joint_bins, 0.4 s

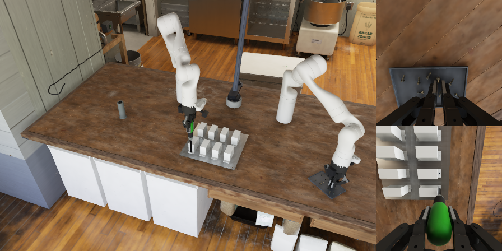R joints 12 38 -25 77 16 68 51, 536 -98 194, -1 0 -100, 100 -2 -1, 34. L joints -12 54 35 85 -35 53 -81, 525 616 30, 0 0 -100, 66 75 0, 7. Camera 1689 368 1190, -72 -30 -62, -36 93 -3

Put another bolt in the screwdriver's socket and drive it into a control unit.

128 128 128 128 128 128 128 73 128 129 128 128 128 127 128 25
